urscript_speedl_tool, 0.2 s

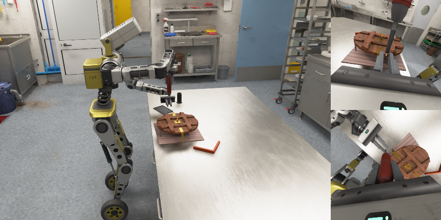R 18 634 1830, 0 100 0, 92 0 -40, 31. L 17 813 1841, 12 11 -99, -99 0 -12, 14. Base. Camera 926, -1 42 91, 100 1 0

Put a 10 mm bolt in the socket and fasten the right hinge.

speedl(in_tool([0.000, 0.000, 0.000, 0.00, 0.00, 0.00]), a=5) # right
rq_move(255) # right
speedl(in_tool([0.000, 0.000, 0.000, 0.00, 0.00, 0.00]), a=5) # left
rq_move(223) # left
set_base([0.000, 0.000, 0.00])
